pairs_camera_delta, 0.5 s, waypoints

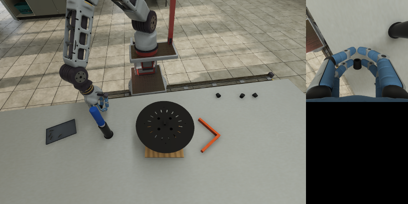R -270 26 751, 15 53 83, -21 84 -50, 3, tips 18 -9 145, 18 9 144, -18 17 146, -18 -16 147. Base. Camera 672, -3 -62 -78

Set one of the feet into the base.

position x=+120 y=-47 z=-105 rotation rx=+3.5 ry=+29.4 rz=-19.9 thumb thumb_x=+0 thumb_y=+0 thumb_z=+0 index index_x=+0 index_y=+1 index_z=+0 middle middle_x=+0 middle_y=-8 middle_z=-2 ring ring_x=+0 ring_y=+9 ring_z=-3 | base forward=+0 left=+0 turn_left=+0.0
